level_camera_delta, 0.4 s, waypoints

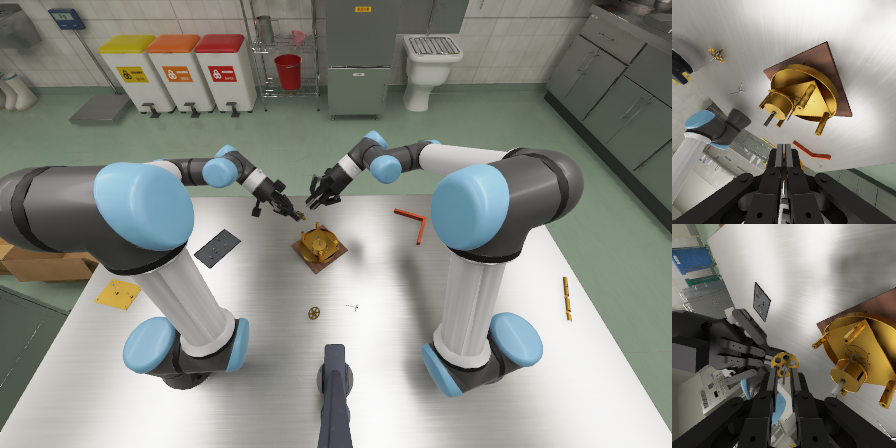R -76 665 587, -72 57 -38, 66 74 -13, 15. L -141 696 556, 72 61 -34, -2 50 87, 1. Camera 856, 0 80 60, 100 0 0

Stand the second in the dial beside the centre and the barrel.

R489509493498501500500 L500500500500500500499
